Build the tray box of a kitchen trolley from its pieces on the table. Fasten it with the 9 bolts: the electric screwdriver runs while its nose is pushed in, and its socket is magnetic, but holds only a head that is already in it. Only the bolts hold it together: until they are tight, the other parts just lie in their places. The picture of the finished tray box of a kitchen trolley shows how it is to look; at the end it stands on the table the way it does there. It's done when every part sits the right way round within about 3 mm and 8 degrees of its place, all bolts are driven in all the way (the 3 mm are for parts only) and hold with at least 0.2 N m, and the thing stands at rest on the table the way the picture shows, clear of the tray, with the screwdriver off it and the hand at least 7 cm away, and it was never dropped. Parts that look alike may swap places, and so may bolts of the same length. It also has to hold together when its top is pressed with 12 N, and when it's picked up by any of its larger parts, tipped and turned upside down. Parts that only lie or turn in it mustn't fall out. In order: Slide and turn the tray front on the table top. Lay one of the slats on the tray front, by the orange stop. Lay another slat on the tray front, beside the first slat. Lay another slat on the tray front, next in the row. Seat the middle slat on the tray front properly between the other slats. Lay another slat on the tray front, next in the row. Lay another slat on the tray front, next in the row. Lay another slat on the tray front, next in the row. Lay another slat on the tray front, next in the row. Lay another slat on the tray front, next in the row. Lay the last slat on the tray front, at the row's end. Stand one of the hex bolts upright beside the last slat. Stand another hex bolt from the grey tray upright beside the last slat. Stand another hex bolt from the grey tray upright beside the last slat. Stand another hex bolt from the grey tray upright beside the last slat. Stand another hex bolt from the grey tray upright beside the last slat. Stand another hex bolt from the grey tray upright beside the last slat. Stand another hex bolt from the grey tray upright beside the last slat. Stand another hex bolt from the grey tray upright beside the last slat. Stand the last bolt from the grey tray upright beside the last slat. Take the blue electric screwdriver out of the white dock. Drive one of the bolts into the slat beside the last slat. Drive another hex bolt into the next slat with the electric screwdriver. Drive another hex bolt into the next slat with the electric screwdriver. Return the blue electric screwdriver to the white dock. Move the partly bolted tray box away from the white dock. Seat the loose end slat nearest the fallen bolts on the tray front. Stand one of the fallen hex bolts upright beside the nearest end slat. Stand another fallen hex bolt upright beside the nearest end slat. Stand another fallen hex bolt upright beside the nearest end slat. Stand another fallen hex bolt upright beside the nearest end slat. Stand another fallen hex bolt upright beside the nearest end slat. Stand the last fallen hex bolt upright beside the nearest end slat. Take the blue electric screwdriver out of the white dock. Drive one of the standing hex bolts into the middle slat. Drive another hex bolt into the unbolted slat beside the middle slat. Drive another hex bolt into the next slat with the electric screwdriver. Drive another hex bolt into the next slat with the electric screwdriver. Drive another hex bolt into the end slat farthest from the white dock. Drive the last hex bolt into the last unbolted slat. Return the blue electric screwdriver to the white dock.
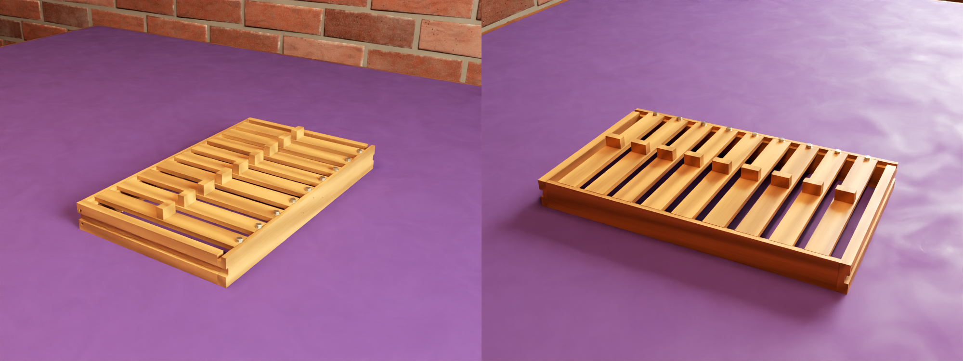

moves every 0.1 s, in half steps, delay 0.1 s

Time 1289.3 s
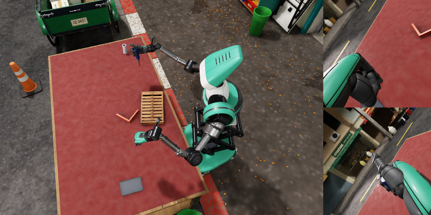C555 R440813592446498416416503554000t565595580i522550584m505545582r488543577l470552579e559852594 L466830410500600500596500471000t521456580i517453624m506457574r491460566l477461560e547841389

hold
hold
hold
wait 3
R505498493502498499500 L501502509
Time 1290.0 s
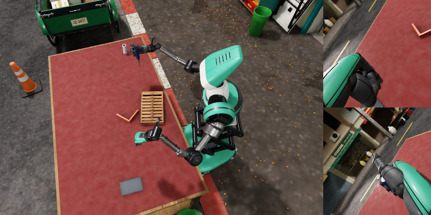C555 R440813591446498416416503554000t565595580i522550584m505545582r488543577l470552579e559852594 L467830410500600500596500471000t521456580i517453624m506457574r491460566l477461560e547841389

R508500482500494500500 L499506519500502500500
R512502465500488500500 L499512538500504500500
R517504449501482502500 L496516558500504500500
R524506433501476502500 L497522575500506500500
